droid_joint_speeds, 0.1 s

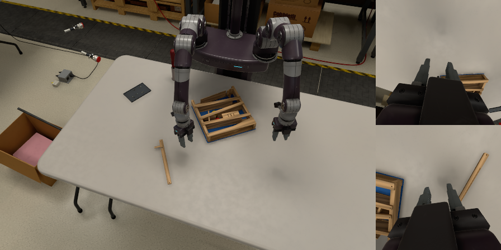R joints -9 59 12 77 16 22 -69, 561 -83 106, 15 13 -98, 89 -44 8, 42. L joints 22 42 12 93 1 33 -1, 463 350 192, 0 -1 -100, 37 -93 1, 42. Torso joints 776. Base. Camera 1390 255 1372, -58 -23 -78, -32 95 -4

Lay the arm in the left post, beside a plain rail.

[0.35, 0.38, -0.23, -0.53, 0.13, 0.23, 0.61, 0.52, 0.00, 0.00, 0.00, 0.00, 0.00, 0.00, 0.00, 0.55, 0.000, 0.000, 0.000, 0.00]
